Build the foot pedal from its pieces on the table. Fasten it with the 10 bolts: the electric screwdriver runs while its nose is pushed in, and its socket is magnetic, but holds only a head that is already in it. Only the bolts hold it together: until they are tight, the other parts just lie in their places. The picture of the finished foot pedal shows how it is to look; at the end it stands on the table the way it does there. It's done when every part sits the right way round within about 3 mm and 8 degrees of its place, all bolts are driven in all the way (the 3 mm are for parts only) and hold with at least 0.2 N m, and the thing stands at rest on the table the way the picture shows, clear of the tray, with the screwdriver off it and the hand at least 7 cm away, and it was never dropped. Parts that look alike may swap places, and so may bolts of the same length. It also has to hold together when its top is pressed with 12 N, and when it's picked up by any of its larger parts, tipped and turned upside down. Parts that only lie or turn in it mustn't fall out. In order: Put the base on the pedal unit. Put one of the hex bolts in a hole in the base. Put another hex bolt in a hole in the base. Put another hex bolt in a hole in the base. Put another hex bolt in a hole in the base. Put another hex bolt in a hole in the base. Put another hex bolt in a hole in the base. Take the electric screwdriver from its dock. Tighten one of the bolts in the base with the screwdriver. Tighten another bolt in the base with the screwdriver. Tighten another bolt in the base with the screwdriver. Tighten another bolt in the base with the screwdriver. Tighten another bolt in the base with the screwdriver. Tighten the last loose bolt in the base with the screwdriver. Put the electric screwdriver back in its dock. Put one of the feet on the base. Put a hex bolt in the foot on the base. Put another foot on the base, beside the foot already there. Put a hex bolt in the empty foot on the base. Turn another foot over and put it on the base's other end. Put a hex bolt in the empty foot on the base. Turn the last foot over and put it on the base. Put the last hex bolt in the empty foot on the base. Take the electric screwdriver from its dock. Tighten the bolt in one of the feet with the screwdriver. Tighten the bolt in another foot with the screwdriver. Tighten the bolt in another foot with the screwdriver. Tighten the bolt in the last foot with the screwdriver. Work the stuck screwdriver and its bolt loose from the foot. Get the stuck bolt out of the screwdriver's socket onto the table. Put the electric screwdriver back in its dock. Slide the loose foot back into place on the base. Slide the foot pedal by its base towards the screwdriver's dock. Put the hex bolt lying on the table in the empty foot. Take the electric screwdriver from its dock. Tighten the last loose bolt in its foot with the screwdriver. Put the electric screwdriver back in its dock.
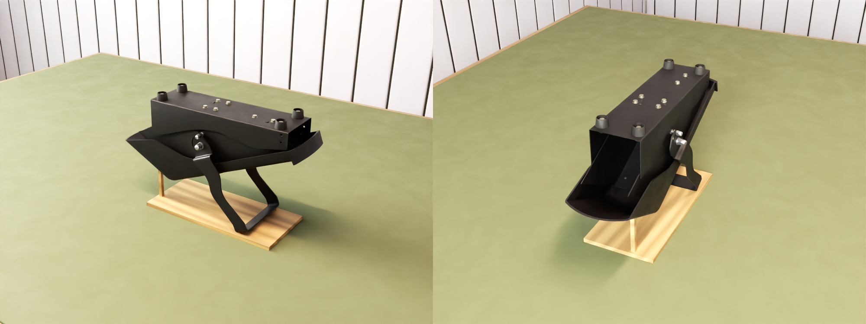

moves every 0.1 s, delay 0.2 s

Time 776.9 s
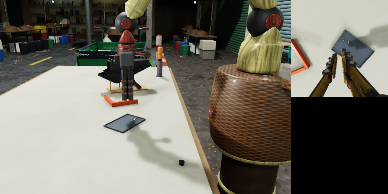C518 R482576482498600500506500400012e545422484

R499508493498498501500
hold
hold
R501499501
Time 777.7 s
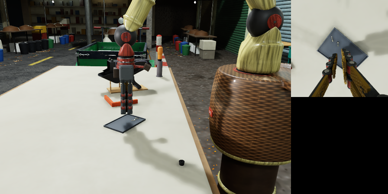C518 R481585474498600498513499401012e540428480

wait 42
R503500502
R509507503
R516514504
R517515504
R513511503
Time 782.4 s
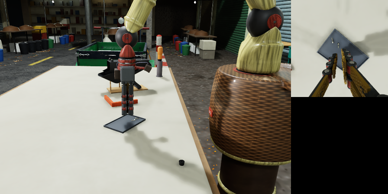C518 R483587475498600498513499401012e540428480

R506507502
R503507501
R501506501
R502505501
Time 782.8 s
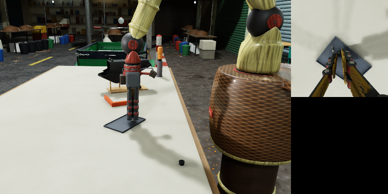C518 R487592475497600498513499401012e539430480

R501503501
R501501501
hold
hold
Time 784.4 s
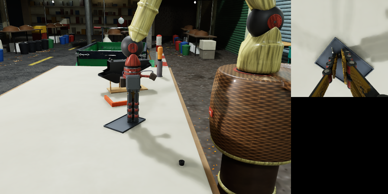C518 R487594475498600498513499401011e537432480

hold
R501500501
R501501501
hold
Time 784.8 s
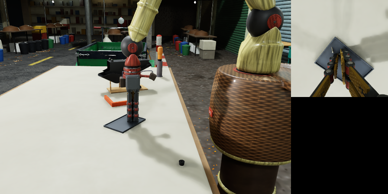C518 R487594475498600498513499401006e538432480

hold
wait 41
R501498501
R501496501
R501492501
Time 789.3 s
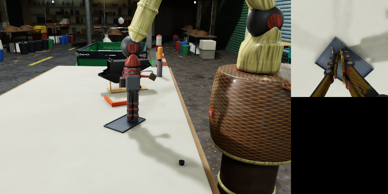C518 R487594475498600498513499401006e537432480

R501488501
R501486501
R502488500
R502491500
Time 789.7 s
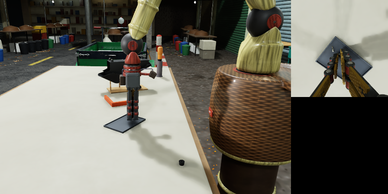C518 R487592476498600498513499401006e539431480

hold
R500498501
hold
hold
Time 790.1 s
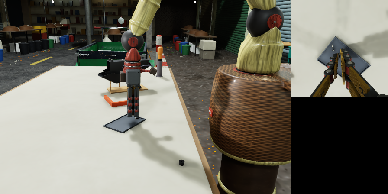C518 R487589475498600498513499401006e540428480

hold
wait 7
R501498501500501500500
R501495504500504500500
R501493509500510500500
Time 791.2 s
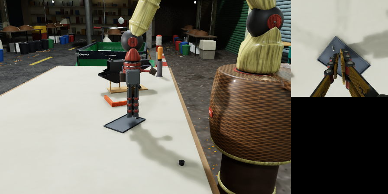C518 R487589475498600498512499401006e540429480

R500491515500518501500
R500492521500527500500
R499493526500534500500
R498495529500538500500
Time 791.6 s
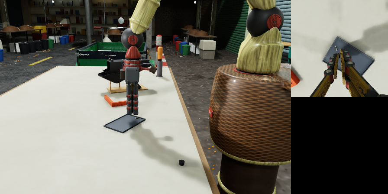C518 R487587479497600499495499400006e541427482

R498496530500539500500
R499497530501540500500
R500497529501540500500
R500497529501541500500
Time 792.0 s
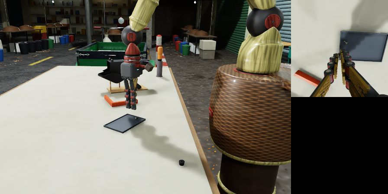C518 R487586490497600500446499416006e542426488

R500497529500541500500
R501498530500541500500
R501498530500540500500
R501498530501540500500
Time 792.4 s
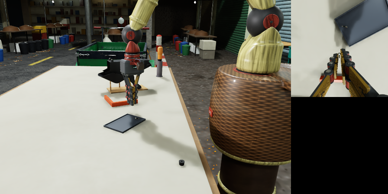C518 R488585500498600502409499458006e542426494

R501498529501540500500
R502498528501540500500
R501498526500541500500
R501499525500540500500
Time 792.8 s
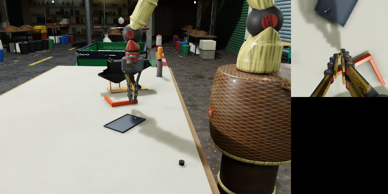C518 R488585511500600503401499513006e542427501

R500500524500539500500
R500501523501537500500
R500503519501531500500
R501505514501523500500
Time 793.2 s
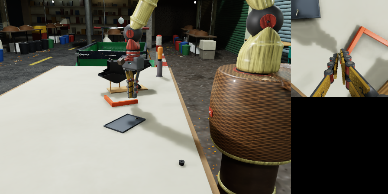C518 R487585520501600502422500563006e542428507

R501506508500513500500
R501506503500507500500
hold
R501500500501500501500
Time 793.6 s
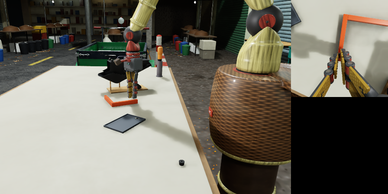C518 R486588525502600502443500582006e541430511

hold
hold
R501498499500500500500
hold
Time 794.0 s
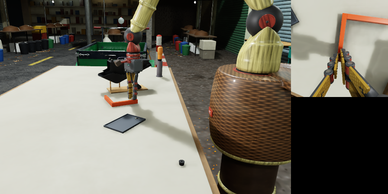C518 R486589525502600503444499583006e541430511

R500499500
hold
hold
hold
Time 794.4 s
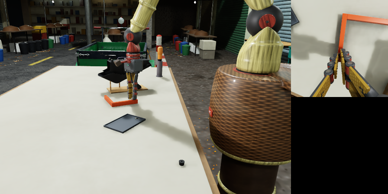C518 R486589525502600503444499583006e541430511

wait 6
R502499500500498500500
R502501499500494500500
R501502499500494500500
R500502500500496500500
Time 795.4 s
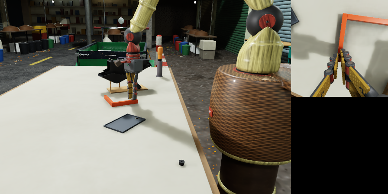C518 R486589525502600503443499582006e541430511

R500501500
R501500500500500500505
hold
hold
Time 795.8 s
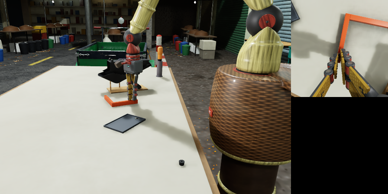C518 R486590525502600503439499579006e540431511

hold
hold
hold
hold
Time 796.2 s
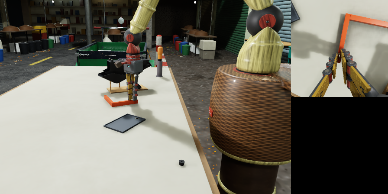C518 R486590525502600503439499579011e540431511

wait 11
R501498500
R501495500500499500500
R501492500500496501500
R501490499500491501500
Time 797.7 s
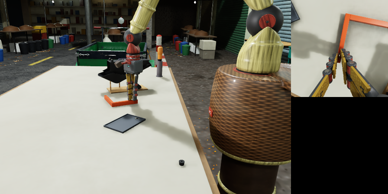C518 R486590525502600503439499579011e540431511

R501491498499482501504
R501493497499471501500
R502496498498464501500
R502497498498460501500
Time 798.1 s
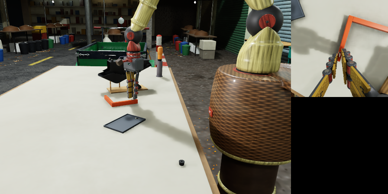C518 R487587524500600502429499571011e542429510

R501498498497459501504
R501498498497458501496
R501498499498458500500
R502497499498458500500
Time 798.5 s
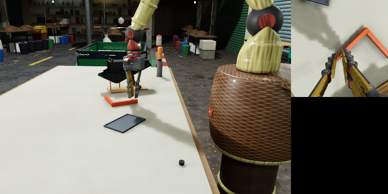C518 R488586524499600499403499525016e543429511

R502497499498458499507
R501498499497458499500
R500498500498458499500
R500498500498458499500
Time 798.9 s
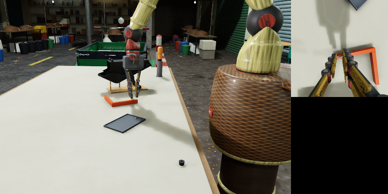C518 R488586525501600495405499468013e542430512

R501497501498458498500
R501497501498459498500
R500498501499459496500
R500499499499459494500
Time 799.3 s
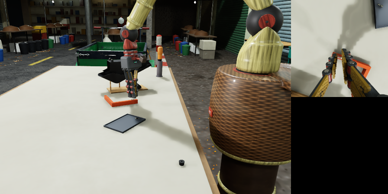C518 R488586526506600494438499421012e540431512

R498499499499459489500
R497499500499459483500
R497500501502460478500
R497501500506462475500
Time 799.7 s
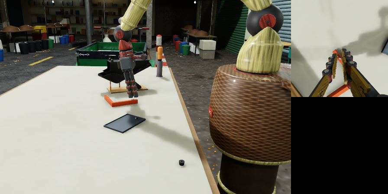C518 R486585527517599498491500400012e536434510

R498501498509467475500
R498500497512474475500
R498500497514483476500
R498502498515492477500
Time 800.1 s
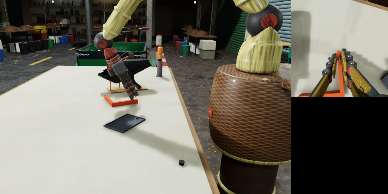C518 R484586528544588519541499409012e523447502

R499502498516498478500
R500502498516500478500
R500503498516500478500
R500504499515500478500
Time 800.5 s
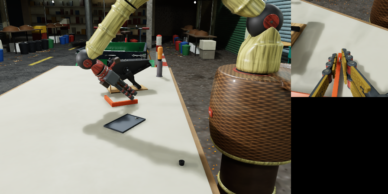C518 R482586527565564541555499416012e511467493

R500505500514500481500
R501505500511500486500
R502503501507500492500
hold
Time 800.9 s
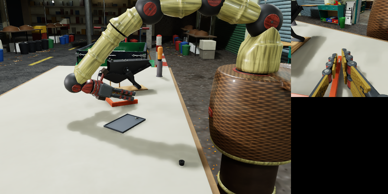C518 R481587526579534551554499416012e504493488

R502499501501500499500
hold
hold
hold
